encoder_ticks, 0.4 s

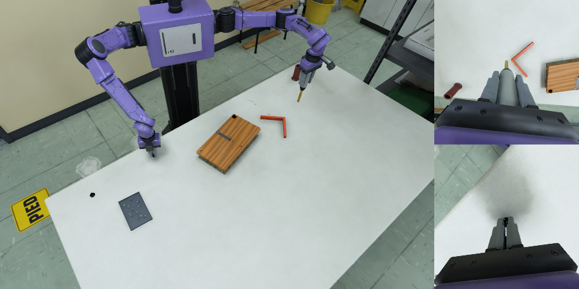R joints 117 31 25 96 -48 -49 60, 509 -261 27, -1 0 -100, 17 99 0, 8. L joints 96 74 98 85 -42 -131 -107, 499 489 269, 0 0 -100, 26 -97 0, 32. Torso joints 727. Base. Camera 1323 -206 1088, -58 19 -79, 31 95 0
3383,2396,2328,3136,1503,1490,2734,8,3141,2895,3163,3011,1572,559,828,32,727,0,0,2048

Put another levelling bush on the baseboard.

3407,2445,2405,3188,1457,1395,2438,6,3142,2896,3163,3011,1572,558,829,0,727,0,0,2048
